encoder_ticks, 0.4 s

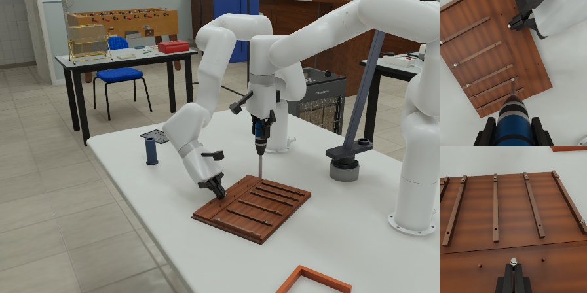R joints 17 28 -2 121 62 58 -142, 467 -64 43, -25 70 -67, 94 34 0, 2. L joints 40 -3 15 120 1 62 54, 324 -46 229, 1 -1 -100, 0 -100 1, 37. Camera 1018 978 688, -44 -81 -39, -88 48 -3
2243,2362,2029,3423,2757,2705,434,2,2500,2017,2218,3412,2057,2751,2666,37

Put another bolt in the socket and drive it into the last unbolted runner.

2241,2331,2025,3431,2744,2718,456,0,2496,2022,2216,3359,2055,2799,2661,27
